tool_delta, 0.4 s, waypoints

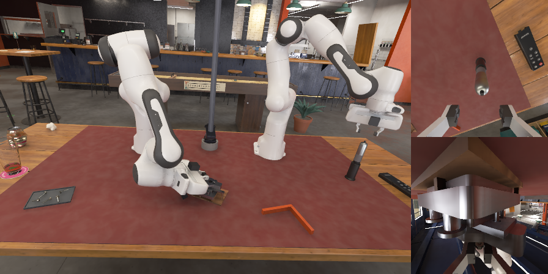R 26 510 738, 86 27 43, -45 -1 89, 11. L 776 340 916, 0 100 1, 88 0 -48, 55. Camera 597, 3 41 91, 100 -6 0

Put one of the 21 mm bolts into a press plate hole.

R502500501500500500496 L500500500
